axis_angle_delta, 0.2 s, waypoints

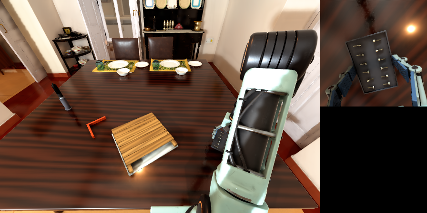R 421 -237 63, 0 0 -100, 58 81 0, 95. Base. Camera 5 134 689, 75 0 -66, -1 -100 0

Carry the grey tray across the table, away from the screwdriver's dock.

position: 0.0 0.0 -1.7; rotation: 0.14 0.29 0.95 0.7; gripper: 8.6
base: 0.0 0.0 0.0
